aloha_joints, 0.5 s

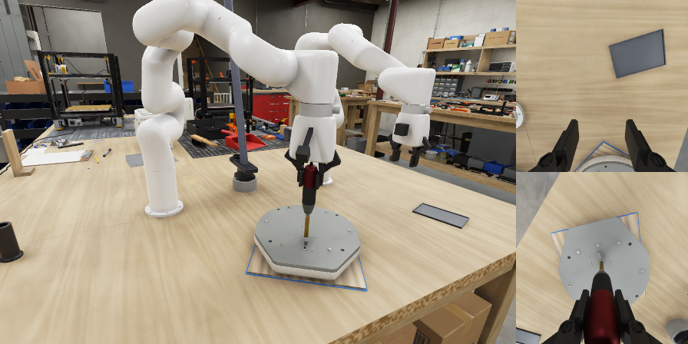R joints 54 8 -18 109 3 63 84, 468 -27 217, 0 0 -100, -76 -65 0, 33. L joints 156 23 -172 146 4 57 72, 391 419 191, 0 1 -100, 100 0 0, 60. Camera 979 -419 456, -84 41 -34, 43 90 2
[2.727, 0.399, -2.994, 2.540, 0.064, 0.993, 1.261, 0.68, 0.936, 0.142, -0.314, 1.909, 0.049, 1.093, 1.460, 0.37]

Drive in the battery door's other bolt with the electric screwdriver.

[2.727, 0.399, -2.995, 2.539, 0.064, 0.994, 1.261, 0.68, 0.935, 0.146, -0.312, 1.876, 0.045, 1.133, 1.464, 0.00]
